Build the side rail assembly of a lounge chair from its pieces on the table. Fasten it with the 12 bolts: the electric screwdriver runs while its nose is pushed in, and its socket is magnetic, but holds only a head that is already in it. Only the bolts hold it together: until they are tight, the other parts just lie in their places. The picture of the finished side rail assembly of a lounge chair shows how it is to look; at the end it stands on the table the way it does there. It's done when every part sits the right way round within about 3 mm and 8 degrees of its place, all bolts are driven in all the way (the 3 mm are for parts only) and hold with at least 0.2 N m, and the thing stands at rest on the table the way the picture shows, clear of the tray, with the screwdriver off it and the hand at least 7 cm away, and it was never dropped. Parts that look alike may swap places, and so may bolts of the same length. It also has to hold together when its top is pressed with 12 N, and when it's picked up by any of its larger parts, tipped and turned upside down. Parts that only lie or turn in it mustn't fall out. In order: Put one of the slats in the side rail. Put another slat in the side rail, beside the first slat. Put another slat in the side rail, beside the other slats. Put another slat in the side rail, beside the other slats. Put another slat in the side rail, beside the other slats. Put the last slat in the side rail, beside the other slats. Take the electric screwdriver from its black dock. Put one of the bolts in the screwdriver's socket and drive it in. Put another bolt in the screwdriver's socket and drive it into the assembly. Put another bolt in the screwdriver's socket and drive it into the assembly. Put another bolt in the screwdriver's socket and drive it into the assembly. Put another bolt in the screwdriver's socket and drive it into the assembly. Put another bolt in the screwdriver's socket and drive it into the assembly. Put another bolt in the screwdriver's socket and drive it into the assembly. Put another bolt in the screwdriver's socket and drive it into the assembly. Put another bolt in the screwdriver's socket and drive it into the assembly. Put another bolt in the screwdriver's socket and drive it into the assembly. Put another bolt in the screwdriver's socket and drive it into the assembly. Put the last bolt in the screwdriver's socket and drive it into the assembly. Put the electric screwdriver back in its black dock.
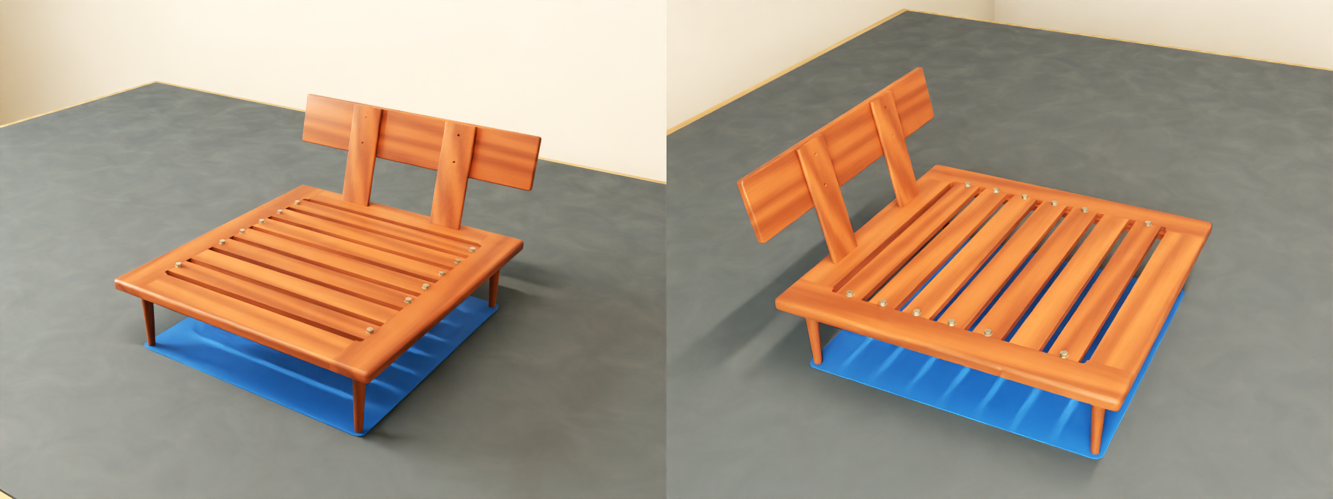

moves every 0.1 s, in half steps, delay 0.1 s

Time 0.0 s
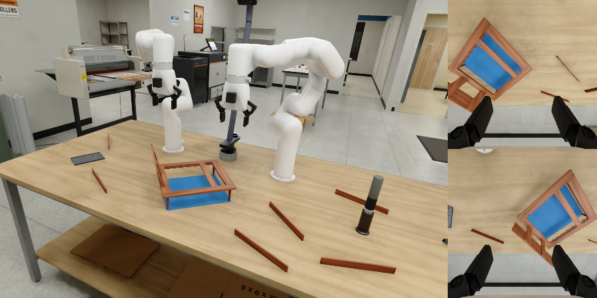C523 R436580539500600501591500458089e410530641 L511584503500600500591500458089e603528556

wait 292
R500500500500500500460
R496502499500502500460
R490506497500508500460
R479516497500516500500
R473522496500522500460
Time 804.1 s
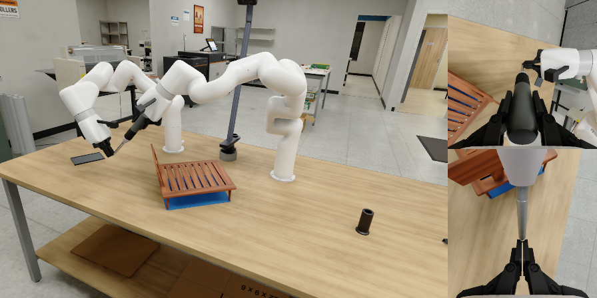C523 R386623504550586492483501401002e368558615 L420587498437577509427437526032e559536519

R506500499
R506502499
hold
R504498501501500508500
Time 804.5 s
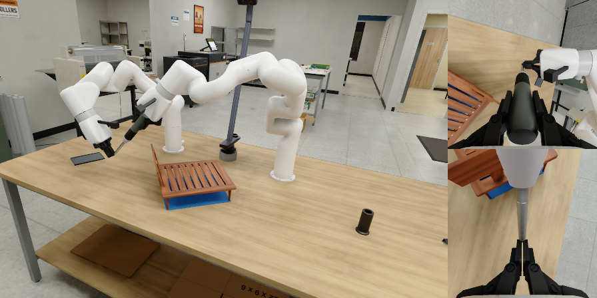C523 R386623504549587492483501401002e368558615 L420587498437577509427437526032e559536519

R502496502502500514500 L498500500498502502500
R502494500502500516500 L498498500489514506500
R502496500502500514500 L498500500479524507500e504508483
R502496500502498512500 L498498500476528505500
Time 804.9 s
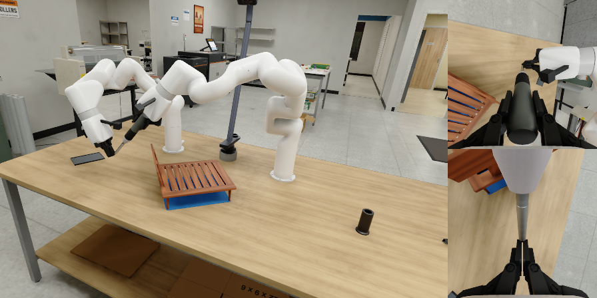C523 R386623504541591493483500402002e370555614 L420587498437577509430438535032e560537518

R500496500501498508500 L498500500477528507500
R498498500501500504500 L498502500477530507500
L498502500476530505500
L496500503476530505500
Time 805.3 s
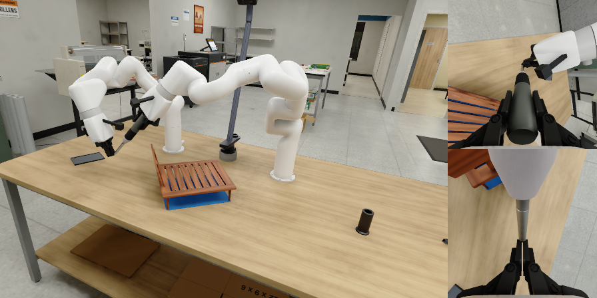C523 R386622504536593494483500401002e373552614 L420587498437577509442445560032e561538515

L498502502477528507500
R502498500 L500500502476528505500
L500498500476530505500
L500498500476530505500
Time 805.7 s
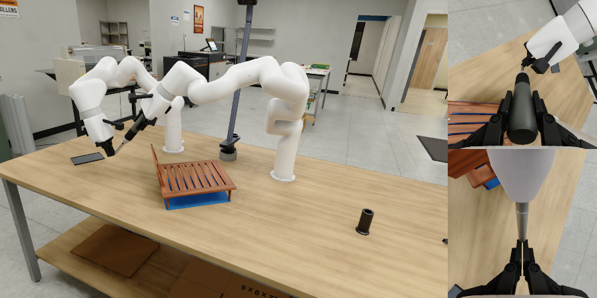C523 R387622504536593494483500401002e373552614 L420587499436577509459456580032e561539513

L500498498478530505500
R500498500501500506500 L500498500478530505500
R498496500503500510500 L500498500476528505500
R498496498501500508500 L500496502476528505500
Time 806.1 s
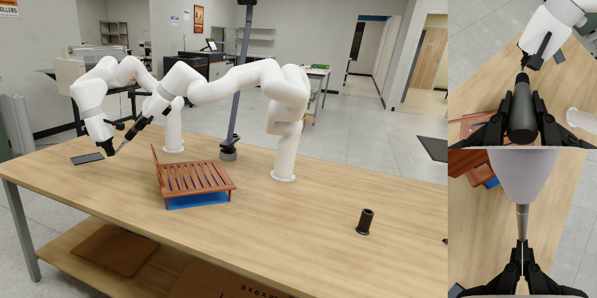C523 R387622504533594495483500401002e373552614 L420587498436576510480471593032e562541510

L500498500480526505500
L500498500490516503500
hold
hold
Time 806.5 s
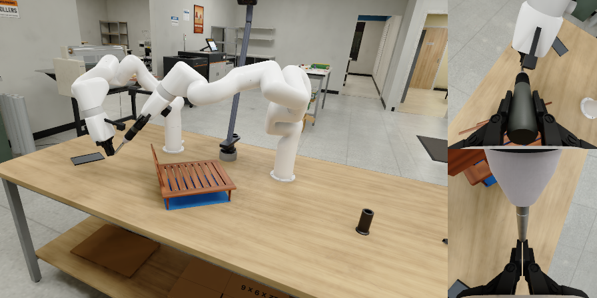C523 R386622504531595495483500401002e374550613 L420587498436576510494482598032e562543508

L500498502500502500500
R500500500
hold
hold
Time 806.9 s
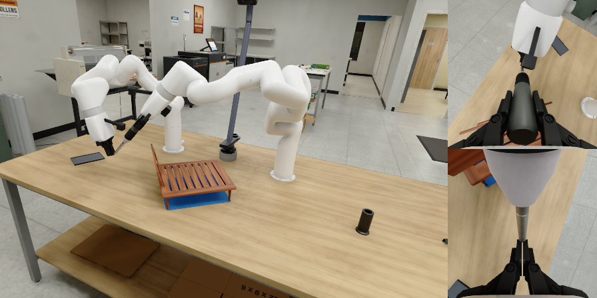C523 R386622504531595495483500401002e374550613 L420587498436576510495483598032e562542508

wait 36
R500502500500500500514
R500502500500500500503
hold
hold
hold
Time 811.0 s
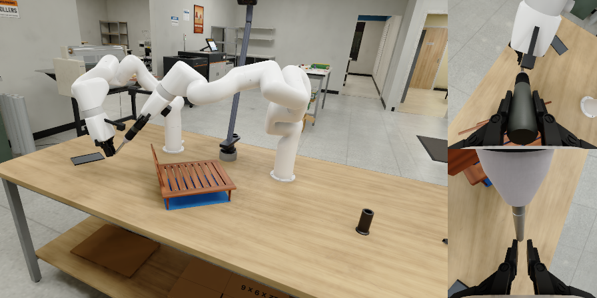C523 R386622504531595495483500401019e374551613 L420587499436576511495482598032e562543508

hold
R496502501 L502494500
R494506503500502500500 L504490501
R489510506502508502500 L510482501
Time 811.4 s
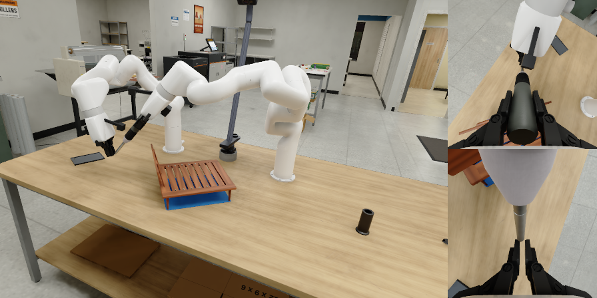C523 R386622504531595495483500401008e374551613 L420587499436576511495482598032e562543508

R481514513503516504500 L515472504500498500500
R472516518501528504503 L519458506500496498500
R463520525501542506503 L526444513499496496500
R458522532503554510503 L532436514499494494500e522476527
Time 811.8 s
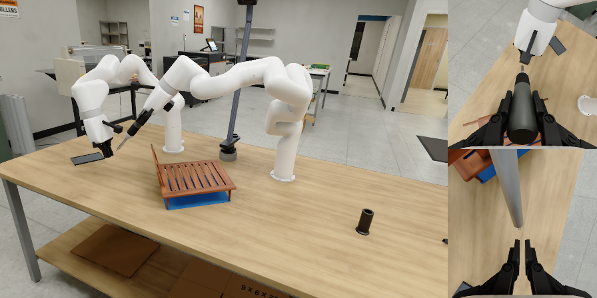C523 R382625506528596492471501404009e375549617 L423581500437577510494482598032e565540511

R453526539506566511496 L539438521499492490500
R445524544508576511500e556452523 L547450532498492486500
R444518546511582511500 L556462541498490484500
R446512546511582509504 L563484546498486482500
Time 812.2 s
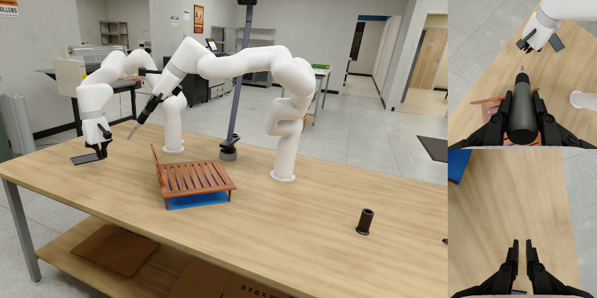C523 R371630514515598486429501430011e384541623 L432569504442581506487484598032e571534519

R441514554513586508500 L568502554499484478500e534478546
R441514554515586506500 L570518559501482476500
R447514554516584502500 L578528556501482474500
R446514552516584500500 L582532558503482473500
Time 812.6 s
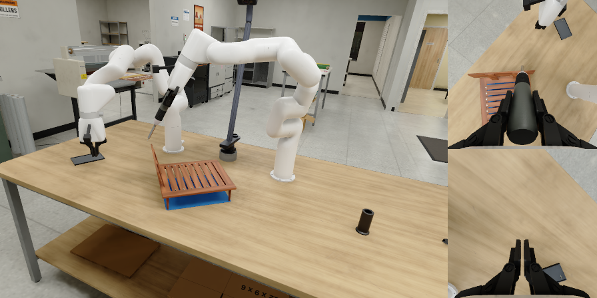C523 R359633525502600492401501486005e396533622 L446568516455589499474488596032e578529528

R446516550514586498500 L585530559503482473500
R450518545514584496500 L584530557504482473500
R444520548513584494500 L580532558504482473500
R442524552513586490500e469518492 L578538554505480475500
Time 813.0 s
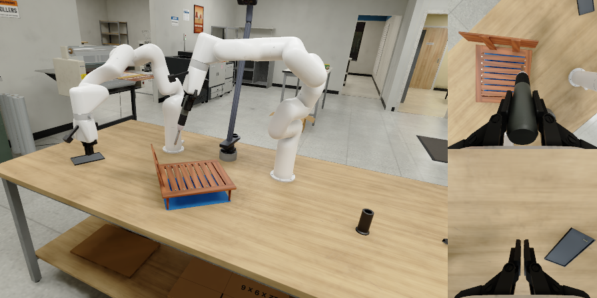C523 R347637536502600502412501548005e396533618 L464576529474596496459493591032e586529528

R446522552511584489500 L569540551505482477500
R450520549508584487500 L562540542507484479500
R449522553506586485500 L555542533506488483500
R448522551504584485500e471520512 L543544522504492487500
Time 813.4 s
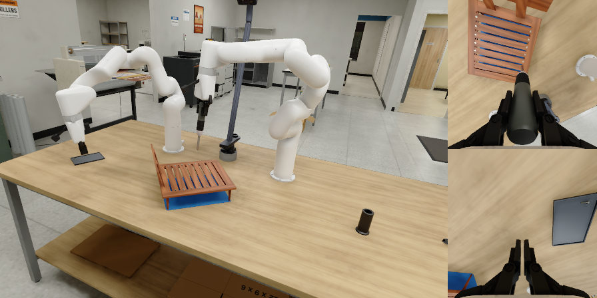C523 R335642547514599505460501592005e389537618 L479584540491600497447498585032e590530528

R450518547502584486500 L530540516503494492500
R450518545498582484500 L517532510501496494500
R450522547496582484500e481516523 L508524503
R453524539494574487500 L502516500
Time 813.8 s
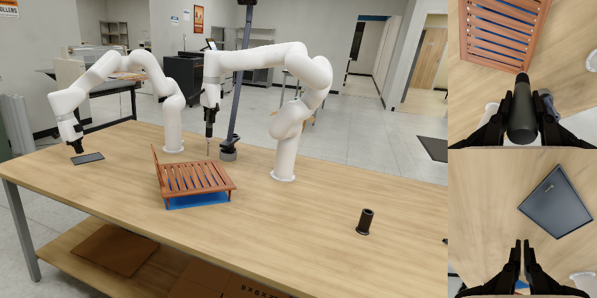C523 R324646558526596494523500597005e383541622 L486593544498600498443500582032e592531526

R460524530493564491500 L498508498
R464528531495554493500 L498502498
R473528526495542495500 L500500500
R484524514496526499500
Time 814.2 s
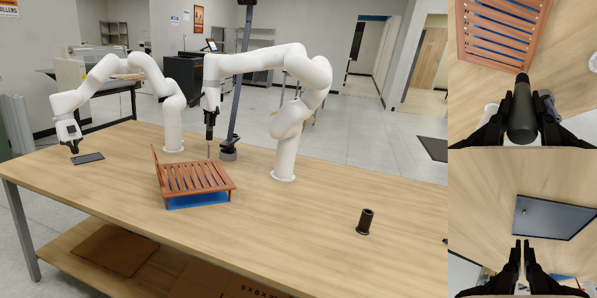C523 R314652566527594477568499574005e380544627 L486596544499600499443500582032e591531526

R491522509498514500500
R498520502498506500500e496504497
R500516500
R500508500
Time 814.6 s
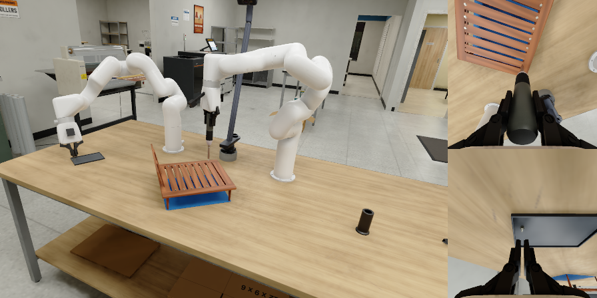C523 R312657568524593471577500564005e378546628 L486596544499600499443500582032e592531526

hold
hold
hold
hold
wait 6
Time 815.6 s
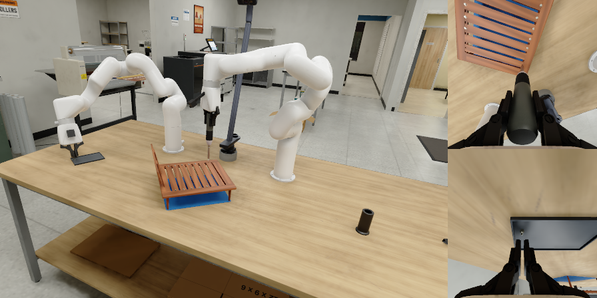C523 R312658568524593471577500564005e378546628 L486596544499600499443500582032e592531526

hold
hold
hold
hold
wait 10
